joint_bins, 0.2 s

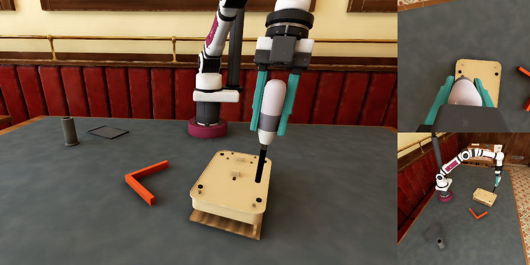R joints -16 46 55 -34 84 11, 542 110 216, 18 -11 -98, -31 -95 5, 33. Camera 898 12 334, -93 -5 -35, -6 100 1

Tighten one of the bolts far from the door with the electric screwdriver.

135 137 114 135 125 120 0
